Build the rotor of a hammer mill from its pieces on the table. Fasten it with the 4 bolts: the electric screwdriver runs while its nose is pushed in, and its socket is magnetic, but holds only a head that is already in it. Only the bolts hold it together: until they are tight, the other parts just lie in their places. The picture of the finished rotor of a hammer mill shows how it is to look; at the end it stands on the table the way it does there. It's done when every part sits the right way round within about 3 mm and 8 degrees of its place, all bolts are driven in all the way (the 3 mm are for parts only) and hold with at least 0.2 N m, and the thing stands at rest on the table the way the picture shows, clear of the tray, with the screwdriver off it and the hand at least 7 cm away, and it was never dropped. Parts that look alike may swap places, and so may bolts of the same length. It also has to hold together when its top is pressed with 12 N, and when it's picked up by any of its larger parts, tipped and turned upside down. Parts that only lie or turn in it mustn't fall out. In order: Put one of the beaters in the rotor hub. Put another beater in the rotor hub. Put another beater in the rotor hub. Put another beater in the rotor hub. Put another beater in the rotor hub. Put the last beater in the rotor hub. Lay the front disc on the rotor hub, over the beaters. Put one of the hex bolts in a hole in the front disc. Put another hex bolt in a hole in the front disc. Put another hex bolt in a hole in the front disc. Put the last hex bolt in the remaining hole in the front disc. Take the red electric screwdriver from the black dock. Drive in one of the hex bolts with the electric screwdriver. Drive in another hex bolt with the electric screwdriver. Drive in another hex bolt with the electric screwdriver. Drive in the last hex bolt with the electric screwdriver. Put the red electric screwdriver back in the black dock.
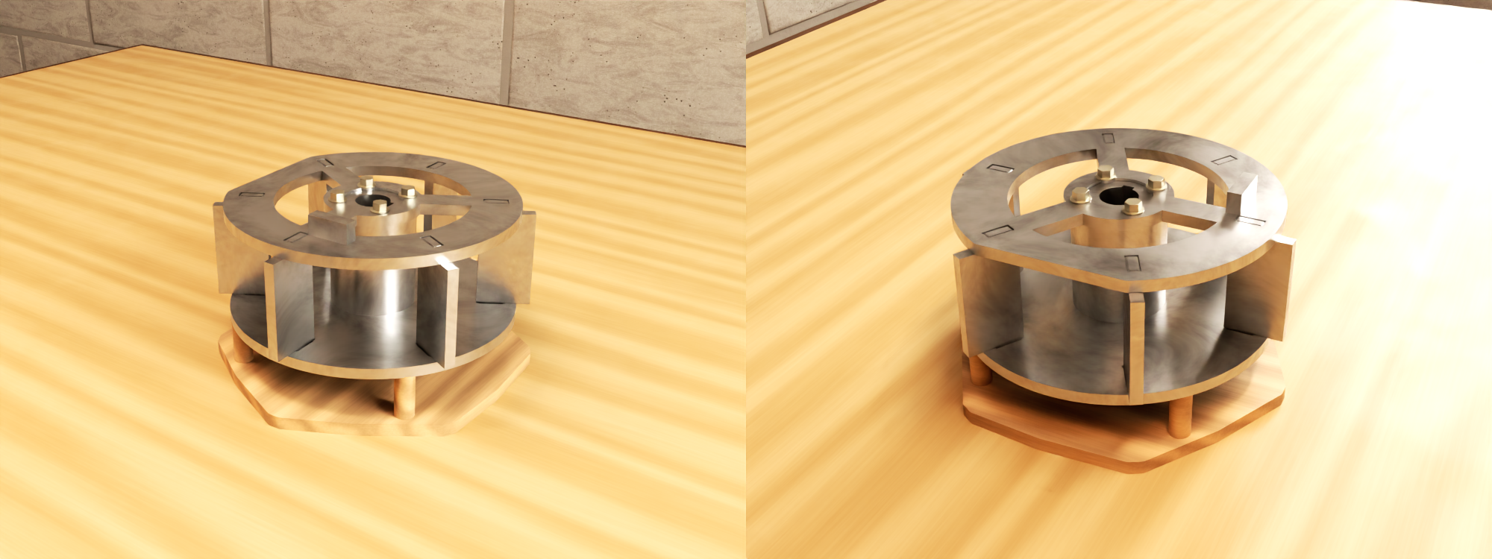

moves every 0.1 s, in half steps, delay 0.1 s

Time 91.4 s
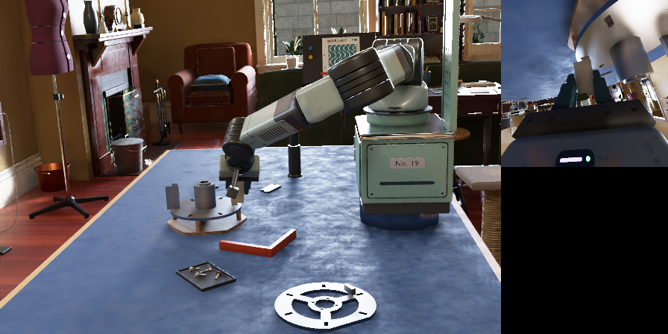C514 R487610636492570571400492496032e551535549

R504502501508502498500
R502504498511500495500
R499506496515500493500
R499506494518502490500
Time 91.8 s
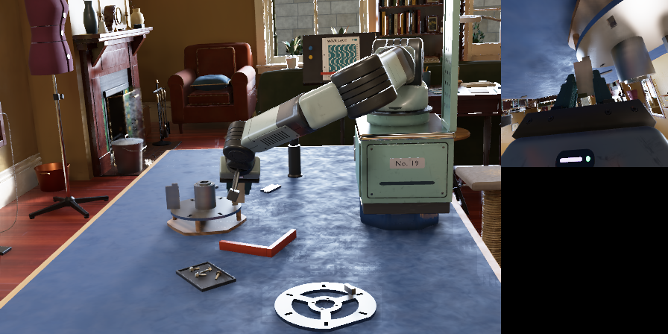C514 R488611635493566575400493496032e553541548

R499506494518502490500
R499506494515500493500
R499504496509500496500
R500502498
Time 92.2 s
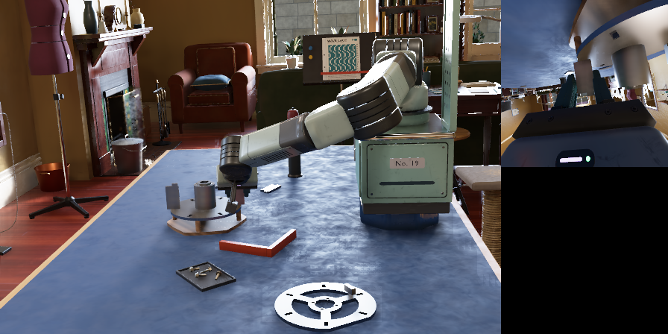C514 R487612634497557582400499496032e556550548

hold
hold
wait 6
R500502500500500500516
hold
